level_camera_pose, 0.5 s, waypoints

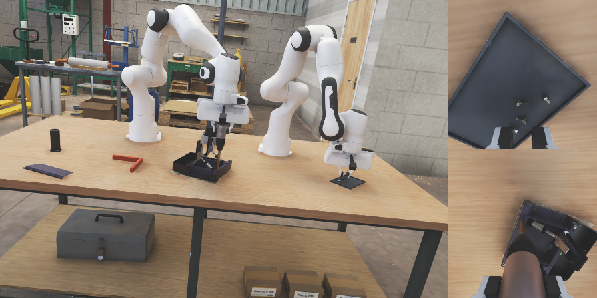R 24 313 1249, 0 100 -1, -100 0 3, 37. L 600 489 1387, 0 100 0, -99 0 14, 17. Camera 527, 3 30 95, 99 -10 0
R506578562500600499400500503037 L650622597500600500401500514017

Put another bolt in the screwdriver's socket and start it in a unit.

R505578562501600498400501502027
